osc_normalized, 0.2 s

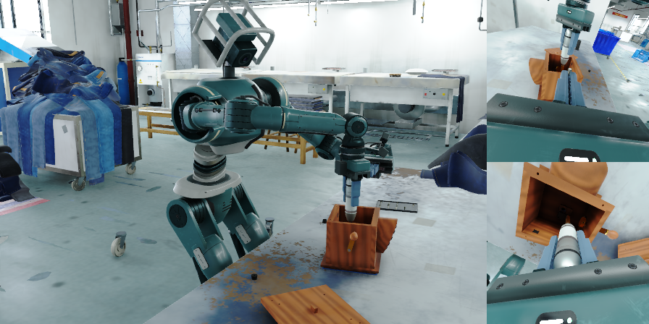R 553 -198 183, 0 0 -100, 76 -64 1, 32. L 529 19 205, 9 -99 -9, -100 -9 0, 2. Base. Camera 1020 -1482 623, -52 82 -24, 85 53 -2

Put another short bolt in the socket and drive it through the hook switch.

[0.000, 0.000, -0.003, 0.000, 0.000, 0.000, 1.00, -0.005, 0.004, 0.003, 0.000, 0.000, 0.000, 0.92, 0.000, 0.000, 0.000]
